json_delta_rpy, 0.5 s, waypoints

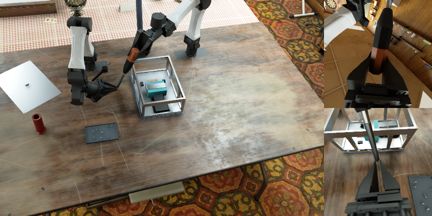R 344 -217 877, 4 82 -58, 99 5 13, 11. L 322 -129 1048, 66 -75 9, 75 64 -20, 34. Camera 1401 -410 2071, -58 25 -78, 29 95 9

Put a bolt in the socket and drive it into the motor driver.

{"right": {"position": {"x": -0.4, "y": -5.6, "z": 1.2}, "rotation": {"roll": -0.1, "pitch": 0.1, "yaw": -0.3}}, "left": {"position": {"x": 1.6, "y": 0.7, "z": 6.5}, "rotation": {"roll": 0.8, "pitch": -0.2, "yaw": 0.6}, "grip": 0.32}}
